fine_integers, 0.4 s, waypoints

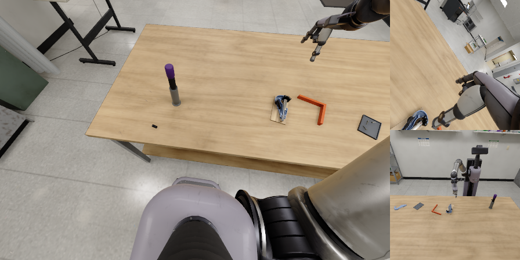R 611 -320 283, 1 -1 -100, 99 10 1, 60, tips 13 -11 103, 13 88 104, 5 37 63, -8 34 55. Base. Head 8 64. Camera 113 4 566, 43 6 -90, 14 -99 0
61070,-31951,28337,20942,23153,-36,6003,1291,-1055,10313,1297,8753,10435,522,3664,6270,-844,3403,5496,0,0,0,1377,11174

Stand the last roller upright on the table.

61035,-31860,28389,20926,23150,-38,6038,1303,-1068,10309,1290,8925,10361,519,3702,6231,-845,3372,5426,-2244,9427,-9,1378,11175
